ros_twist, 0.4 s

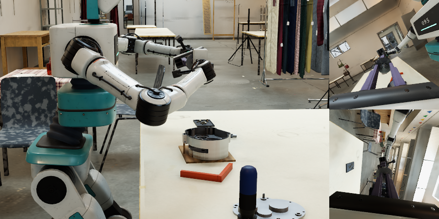R 431 68 313, 0 100 0, 0 0 100, 12. L 430 125 314, 0 -100 1, -94 0 -34, 40. Base. Camera 242 -1693 519, 4 98 -21, 100 -4 -1

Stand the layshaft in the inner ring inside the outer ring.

right_twist: {linear: {x: 0.000, y: 0.000, z: 0.000}, angular: {x: 0.00, y: 0.00, z: 0.00}}
right_gripper: {position: 0.006}
left_twist: {linear: {x: -0.003, y: 0.081, z: 0.001}, angular: {x: 0.00, y: 0.00, z: 0.00}}
left_gripper: {position: 0.040}
cmd_vel: {linear: {x: 0.000, y: 0.000}, angular: {z: 0.000}}
